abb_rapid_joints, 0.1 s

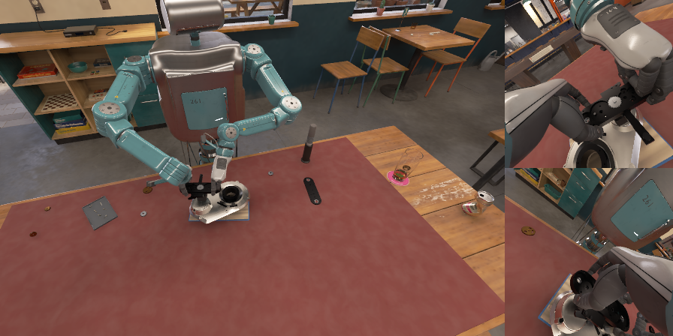R joints 93 21 -106 65 125 -93 -125, 463 -150 149, 0 0 -100, -97 26 0, 27, tips 16 18 124, 16 75 125, 6 45 63. L joints 73 18 -84 100 37 -66 76, 493 -51 147, -7 -25 -97, -97 26 0, 27, tips 14 -18 124, 15 -75 125, 6 -45 63. Torso joints 312. Base. Camera 1100 -89 850, -67 22 -71, 30 95 1
T_ROB_R: MoveAbsJ [93.4,21.3,-106.1,65.0,125.0,-93.3,-125.3], vmax, fine, tool0;
T_ROB_R: g_MoveTo 27.3;
T_ROB_R: Set_thumb [15.6,17.6,124.3];
T_ROB_R: Set_index [15.7,74.8,125.3];
T_ROB_R: Set_middle [6.1,44.8,62.9];
T_ROB_L: MoveAbsJ [72.9,18.4,-84.1,100.2,36.9,-66.0,76.4], vmax, fine, tool0;
T_ROB_L: g_MoveTo 26.6;
T_ROB_L: Set_thumb [14.5,-18.4,124.3];
T_ROB_L: Set_index [15.0,-75.3,125.2];
T_ROB_L: Set_middle [6.3,-44.8,62.9];
Set_torso [311.8];
Set_base [0.0,0.0,0.0];

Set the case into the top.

T_ROB_R: MoveAbsJ [93.4,17.8,-106.5,64.2,126.2,-91.9,-123.2], vmax, fine, tool0;
T_ROB_R: g_MoveTo 12.1;
T_ROB_R: Set_thumb [15.5,36.2,120.7];
T_ROB_R: Set_index [17.4,58.0,122.1];
T_ROB_R: Set_middle [6.1,44.9,62.8];
T_ROB_L: MoveAbsJ [72.4,23.6,-83.7,104.3,37.6,-64.9,75.0], vmax, fine, tool0;
T_ROB_L: g_MoveTo 11.7;
T_ROB_L: Set_thumb [17.2,-39.0,120.3];
T_ROB_L: Set_index [17.3,-56.6,121.6];
T_ROB_L: Set_middle [6.3,-44.8,62.8];
Set_base [0.0,-0.1,0.0];
